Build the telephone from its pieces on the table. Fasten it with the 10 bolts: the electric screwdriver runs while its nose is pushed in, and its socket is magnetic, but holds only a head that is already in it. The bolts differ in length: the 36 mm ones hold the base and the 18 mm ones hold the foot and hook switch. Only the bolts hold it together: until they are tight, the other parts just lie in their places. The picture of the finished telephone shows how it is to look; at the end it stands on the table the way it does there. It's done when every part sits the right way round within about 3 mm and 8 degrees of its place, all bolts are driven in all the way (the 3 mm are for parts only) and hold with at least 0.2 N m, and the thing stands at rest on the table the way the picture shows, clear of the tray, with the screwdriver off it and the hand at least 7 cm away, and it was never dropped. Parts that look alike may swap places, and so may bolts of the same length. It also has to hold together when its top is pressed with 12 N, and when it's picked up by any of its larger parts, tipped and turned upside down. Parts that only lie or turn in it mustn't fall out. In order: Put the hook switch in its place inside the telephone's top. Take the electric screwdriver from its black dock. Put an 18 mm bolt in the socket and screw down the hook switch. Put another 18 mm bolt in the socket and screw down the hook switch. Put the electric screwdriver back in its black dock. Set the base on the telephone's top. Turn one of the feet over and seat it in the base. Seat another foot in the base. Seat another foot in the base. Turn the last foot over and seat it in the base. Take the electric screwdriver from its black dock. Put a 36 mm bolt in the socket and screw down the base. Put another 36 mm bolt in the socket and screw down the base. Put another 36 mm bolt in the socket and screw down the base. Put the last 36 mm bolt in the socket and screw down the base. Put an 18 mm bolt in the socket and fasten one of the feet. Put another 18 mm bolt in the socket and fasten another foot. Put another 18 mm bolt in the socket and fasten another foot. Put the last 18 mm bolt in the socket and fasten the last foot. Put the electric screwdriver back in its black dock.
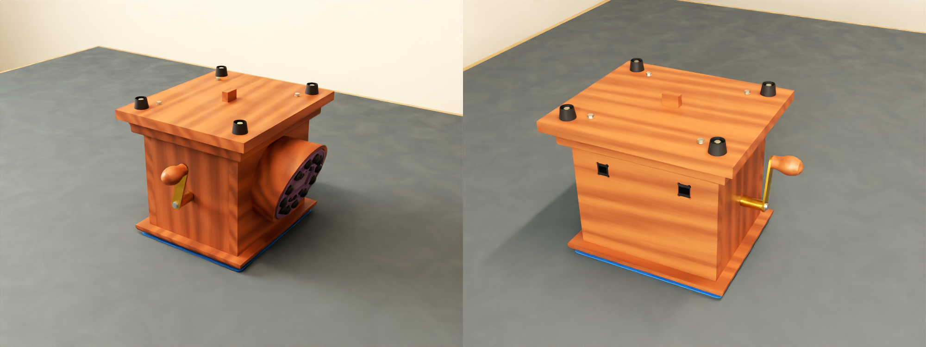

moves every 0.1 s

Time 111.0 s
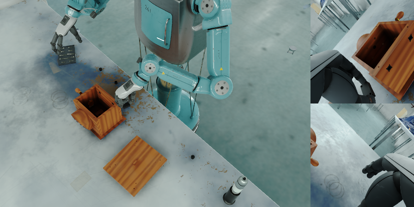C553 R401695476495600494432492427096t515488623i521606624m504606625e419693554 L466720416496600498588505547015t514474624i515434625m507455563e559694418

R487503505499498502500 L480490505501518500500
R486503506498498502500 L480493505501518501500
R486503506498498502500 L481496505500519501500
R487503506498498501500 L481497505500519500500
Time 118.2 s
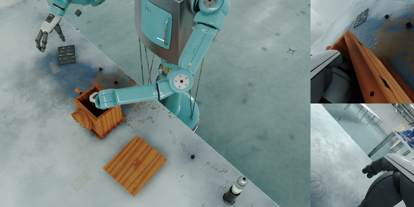C553 R381699483489598486441482421096t515488623i521606624m504606625e418690570 L436744425498600503575503434015t514475624i515434625m507455563e521687420

hold
hold
hold
hold
hold
hold
hold
Lt501488497
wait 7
L500501501
L499502501
L499504501
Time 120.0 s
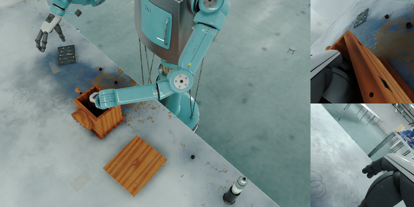C553 R381699483489598486441482421096t515488623i521606624m504606625e418690570 L436744425498600503575503434015t514474624i515434625m507455563e521687420

L499504500500501500500
L500504500
L500504500
L500504501501500499500
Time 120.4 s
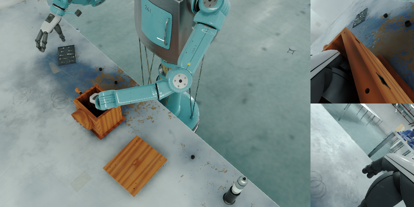C553 R381699483489598486441482421096t515488623i521606624m504606625e418690570 L436746425498600503574503433015t514474624i515434625m507455563e520687421

L500503501
L500502500500500500500i502510498
L500503500
L500504500
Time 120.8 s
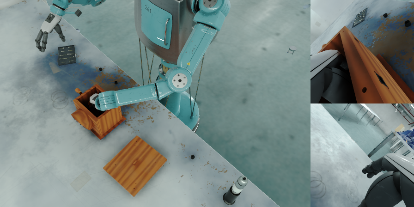C553 R381699483489598486441482421096t515488623i521606624m504606625e418690570 L436746425499600503574503433015t514474624i516433625m507455563e520687421

L500500500
hold
hold
hold
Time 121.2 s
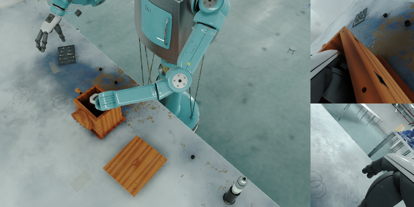C553 R381699483489598486441482421096t515488623i521606624m504606625e418690570 L436746425499600503574503433015t514474624i516433625m507455563e520687421

hold
hold
hold
hold
hold
hold
Lt502489497
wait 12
Lt502489498
Lt501494499i500505499
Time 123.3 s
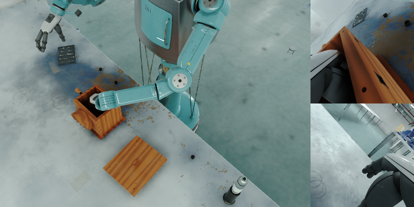C553 R381699483489598486441482421096t515488623i521606624m504606625e418690570 L436746425499600503574503433015t515474624i516433625m507455563e520687421

Lt499500500i500501500
Lt500501500i500499500
Lt500501500i500498500
Lt500502500i500498500
Lt500502500i500497500
Lt500502500
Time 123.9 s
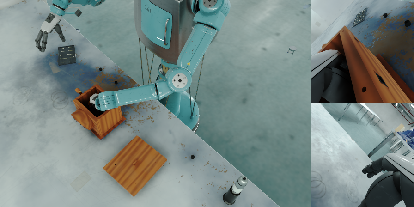C553 R381699483489598486441482421096t515488623i521606624m504606625e418690570 L436746425499600503574503433020t514477624i516431625m507455563e520687421

Li500498500m500501502
Li500498500m500501506
Lt501501500m500502507
Lm500501507
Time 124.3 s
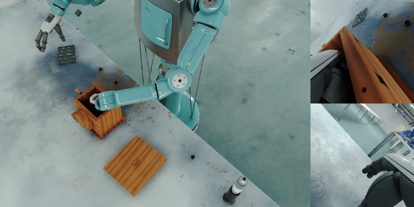C553 R381699483489598486441482421096t515488623i521606624m504606625e418690570 L436746425499600503574503433021t514478624i516428625m507456568e520687421

Li499499500m500500506
L500499500
L500498500
L500496499
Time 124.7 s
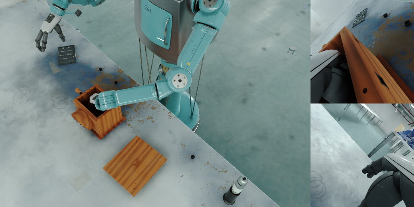C553 R381699483489598486441482421096t515488623i521606624m504606625e418690570 L436746425499600503574503433022t515479624i515427625m507457573e520687421

L500493499
L500488499m499500501
L501483500
L501478500
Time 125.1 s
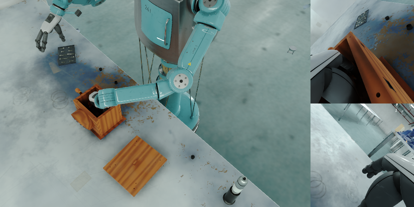C553 R381699483489598486441482421096t515488623i521606624m504606625e418690570 L436741425499600503574503433022t515479624i515427625m506457574e521686419

L501474499
L501469498
L500465499
L500465499
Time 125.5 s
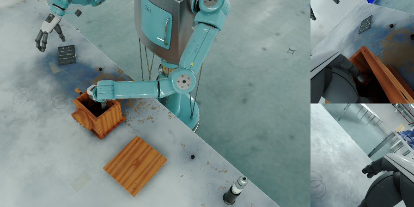C553 R381699483489598486441482421096t515488623i521606624m504606625e418690570 L436729424498600503574503433022t515479624i515427625m506457574e522683416

L500466500
L500471500
L501479500
L501487500
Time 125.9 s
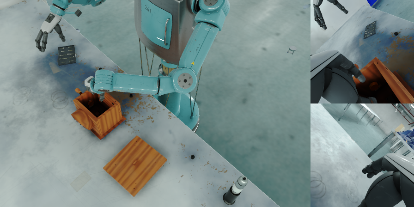C553 R381699483489598486441482421096t515488623i521606624m504606625e418690570 L436717424499600503574503433022t515479624i515427625m506457574e522679413

hold
hold
hold
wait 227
B500503500
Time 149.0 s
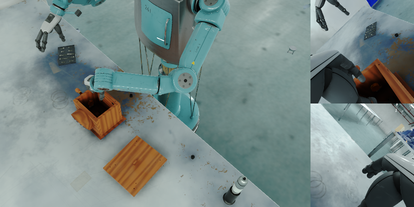C553 R381699483489598486441482421096t515488623i521606624m504606625e418690570 L436715424499600503574503433022t515479624i515427625m506457574e522679412

B500513500
B500528500
B500542500
B500551500
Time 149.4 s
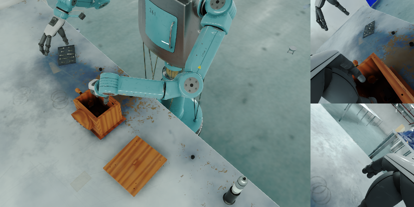C553 R386699478489598485441482421096t515488623i521606624m504606625e426690562 L441715419499600503574503433022t515479624i515427625m506457574e530679404

B500557499
B500559499
B500557500
B500551500
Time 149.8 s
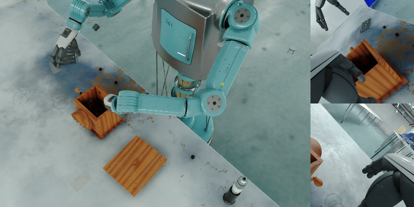C553 R405699457489598486441482421096t515488623i521606624m504606625e443690544 L461715398499600503574503433022t515479624i515427625m506457574e547679386

B500542500
B500530500
B500516500
hold
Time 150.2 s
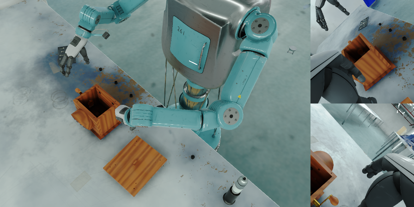C553 R415698446488598486441482421096t515488623i521606624m504606625e453690533 L471715387498600503574504433022t515479624i515427625m506457574e556679375

hold
hold
hold
hold
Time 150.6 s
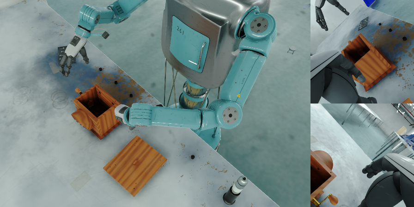C553 R415699447489598486441482421096t515488623i521606624m504606625e452690534 L470715388499600503574503433022t515479624i515427625m506457574e556679376

hold
hold
hold
hold
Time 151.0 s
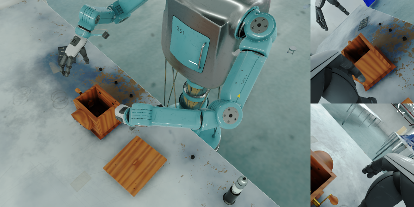C553 R415699447489598486441482421096t515488623i521606624m504606625e452690534 L470715388499600503574503433022t515479624i515427625m506457574e556679376

hold
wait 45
Lt515495500i501497499m500499504
Lt541474492i503501492m500495512
Lt551453477i505496485m499480527
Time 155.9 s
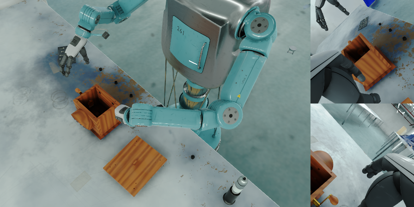C553 R415699447489598486441482421096t515488623i521606624m504606625e452690534 L470715388499600503574503433017t532473624i516427623m506456579e556679376

Lt537438461i505496483m499466531
Lt513448462i505492490
Lt497468475i503493495m500481510
Lt493486490i502497497m500488503
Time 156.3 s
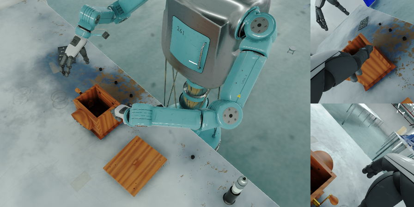C553 R415699447489598486441482421096t515488623i521606624m504606625e452690534 L470715388499600503574503433000t569410583i522421607m505423610e556679376

Lt495494496
Lt497498500
Lt499499499
hold
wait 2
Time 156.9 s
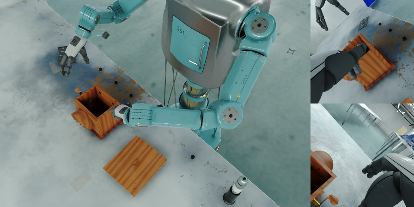C553 R415699447489598486441482421096t515488623i521606624m504606625e452690534 L470715388499600503574503433000t565405580i523420605m505416611e556679376

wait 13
L501500499
L503498497500499502500
L508496495500497505500
L514494491500495510500
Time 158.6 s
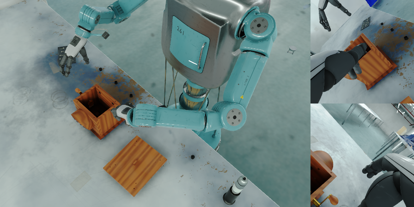C553 R415699447489598486441482421096t515488623i521606624m504606625e452690534 L472714386494600503576507435000t565405580i523420605m505416611e559680375

L519493487500494513500
L522491484499493514500
L524490483499492515500
L526490481498491515500
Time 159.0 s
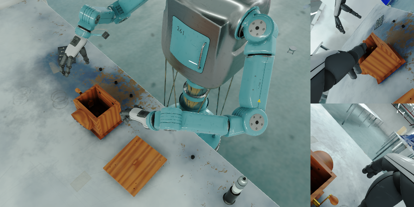C553 R415699447489598486441482421096t515488623i521606624m504606625e452690534 L481710380473596499579522443000t565405580i523420605m505416611e578684373

L528490479497490514500
L530490477496490514500
L532490476495490513500
L534489475494489512500
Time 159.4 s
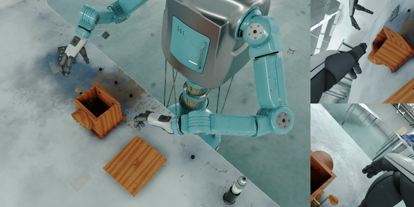C553 R415699447489598486441482421096t515488623i521606624m504606625e452690534 L494705370455589487582534453000t565405580i523420605m505416611e599685374

L535489474493488510500
L536491473492488509500
L537491472491488508500
L538491473490488506500
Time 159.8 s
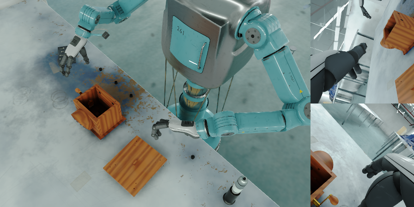C553 R415699447489598486441482421096t515488623i521606624m504606625e452690534 L509701358449580468584540464000t565405580i523420605m505416611e621677377

L538492475490488504500e540478513
L538493476490488503500
L538494475490489502500e531490522
L539494474489489500500
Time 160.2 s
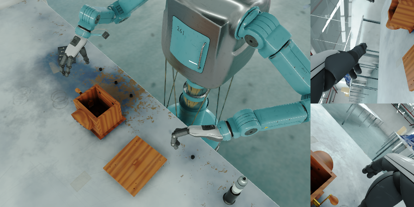C553 R415699447489598486441482421096t515488623i521606624m504606625e452690534 L525697347452572449588539471000t565405580i523420605m505416611e636669384

L541495473489489498500
L541496474489489497500
L541497475488489496500
L542498475488489495500
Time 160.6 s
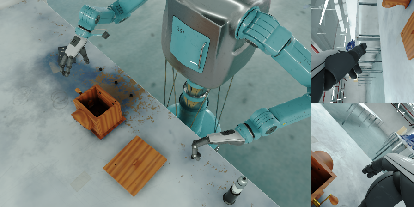C553 R415699447489598486441482421096t515488623i521606624m504606625e452690534 L542694337463563432593531479000t565405580i523420605m505416611e644669395

L542498475489489494500
L542499476489490493500
L542500477488490492500
L542501478488491491500
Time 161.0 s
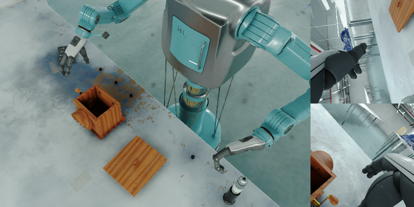C553 R415699447489598486441482421096t515488623i521606624m504606625e452690534 L560693327480554418598518488000t565405580i523420605m505416611e650668405

L541502480489492491500
L536504483491493491500
L529506486492494493500
L518507491495496495500
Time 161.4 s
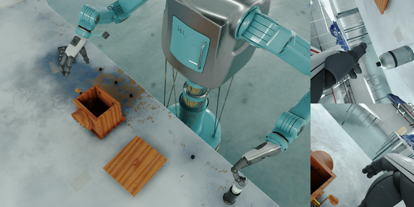C553 R415699447489598486441482421096t515488623i521606624m504606625e452690534 L575695320493545411600506495000t565405580i523420605m505416611e652668411

L510507496
L504504498499499499500
hold
hold
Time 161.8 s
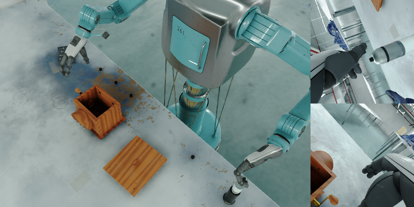C553 R415699447489598486441482421096t515488623i521606624m504606625e452690534 L577696319495544410600504496000t565405580i523420605m505416611e652668412

hold
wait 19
L500502500
L500507500
L500513500
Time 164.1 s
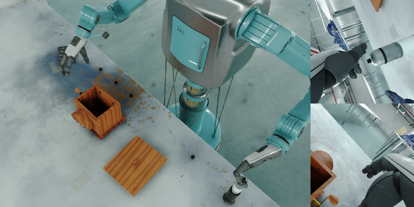C553 R415699447489598486441482421096t515488623i521606624m504606625e452690534 L576698319495544410600504496000t565405580i523420605m505416611e652669412

L501519499
L501525499
L500528500
L500529500
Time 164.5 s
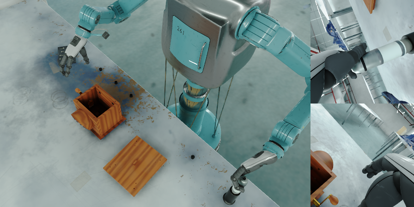C553 R415699447489598486441482421096t515488623i521606624m504606625e452690534 L577709319495544410600504497000t565405580i523420605m505416611e650672413

L500528500
L501526500
L501523501
L500518501i500506496m500507495
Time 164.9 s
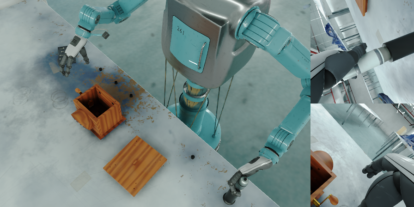C553 R415699447489598486441482421096t515488623i521606624m504606625e452690534 L577719319495544410600504496000t565405580i523420605m505416611e648676412

L500512500t499499500
L500507499t497499500i500506496m500507496
L500504500t495498499i500505497m500506497
Lt495498499i500505497m500505497
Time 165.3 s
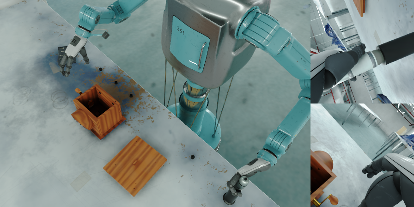C553 R415699447489598486441482421096t515488623i521606624m504606625e452690534 L577721319495544410600504496000t561403579i523427600m505425605e647677412

Lt494497499m500504498
Lt497498499i500505497m500505497
Lt498499500i500505497m500506496
Li500506496m500506495
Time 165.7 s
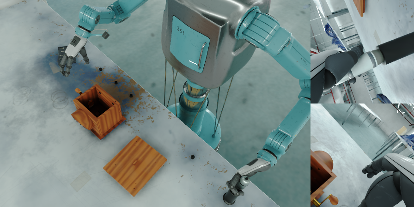C553 R415699447489598486441482421096t515488623i521606624m504606625e452690534 L577721319495544410600504497000t557401578i523431598m505432601e647677412

Lt498500500i500507495m500506495
Lt498499500m500506495
Li500505497
L501500501i499505497m500504496
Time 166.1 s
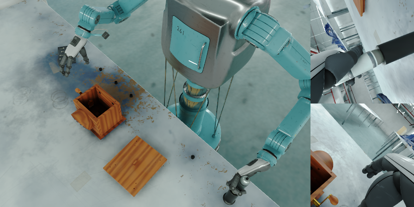C553 R415699447489598486441482421096t515488623i521606624m504606625e452690534 L576721319495543410600504497000t556401578i523434597m505438595e647678412

Lm500504496
L499500500i500505496m500504496
L498500500m500503496
L497500499i500504496m500503496
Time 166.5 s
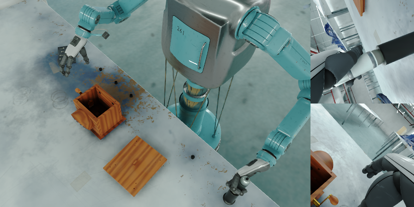C553 R415699447489598486441482421096t515488623i521606624m504606625e452690534 L576722318495543410600504497000t556400578i523437596m505442590e647678412

L495500499i500504496m500503496
L494500499i500504496m500503496
L494500499t503502501i500504496m500503496
L495500499t506503501i500504496m500503495
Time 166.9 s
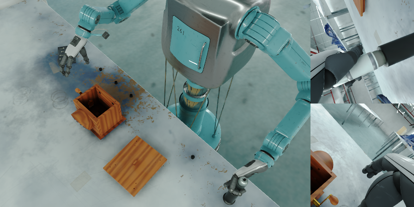C553 R415699447489598486441482421096t515488623i521606624m504606625e452690534 L574722318495544410600504497000t557401579i522441595m505445587e645680411

L495499499t508504501i500504496
L494499498i500504496m500502495
L494499498i500504496m500502495
L494499498i499504496m500502495
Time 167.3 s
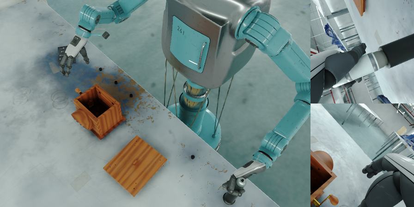C553 R415699447489598486441482421096t515488623i521606624m504606625e452690534 L572722317495543410600504496000t564404579i523445593m505449584e644681410

L493499498i499503496m500502495
L494500498i500503496m500502495
L496500499i501503496m500502495
Li500503496m500502495
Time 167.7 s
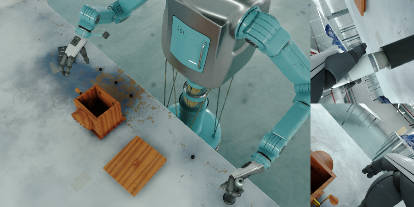C553 R415699447489598486441482421096t515488623i521606624m504606625e452690534 L570722317494543410600504496000t564404579i522449591m505451583e643682409

Li500503495
Li500503495m500502495
Li500503495m500501495
Li500503495m500501494
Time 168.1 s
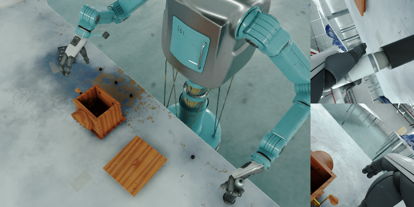C553 R415699447489598486441482421096t515488623i521606624m504606625e452690534 L570722316494543410600504496000t564404579i522451590m505453582e643682409

L499500499501499500500i500503495m500501494
Li500503495m500501494
Li500503495m500501494
Li500503495m500501494
